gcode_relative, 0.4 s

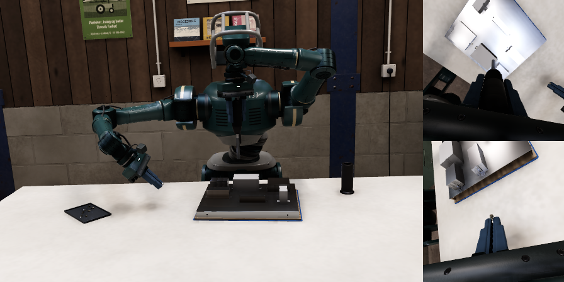R 427 -267 839, -18 66 -73, 93 -12 -34, 2. L 369 0 1041, 0 1 -100, 44 -90 -1, 33. Base. Camera 1792 35 1279, -97 -8 -21, -8 100 -5

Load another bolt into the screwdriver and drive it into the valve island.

T1 G91 G1 X-21.7 Y80.1 Z18.7 A19.6 B-10.2 C8.0 S0.0
T2 G91 G1 X8.6 Y-72.7 Z26.2 A-0.2 B0.1 C12.4 S15.1
